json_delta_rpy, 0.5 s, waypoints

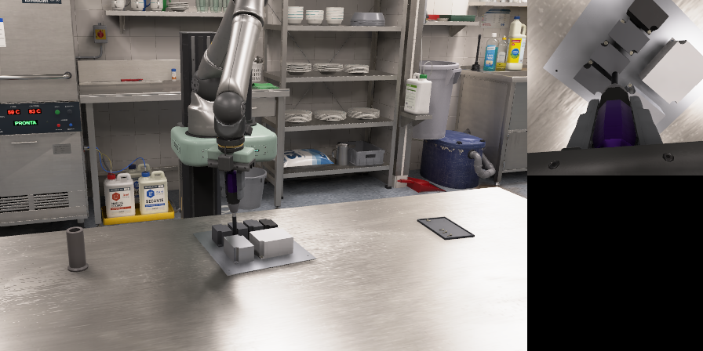R 494 -52 155, -7 6 -100, 63 77 0, 31. Base. Camera 1754 -410 595, -90 32 -29, 33 95 2

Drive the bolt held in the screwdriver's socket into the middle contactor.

{"arm": {"position": {"x": -1.9, "y": 2.3, "z": -0.9}, "rotation": {"roll": -0.7, "pitch": -0.7, "yaw": 0.0}, "grip": 0.00}}
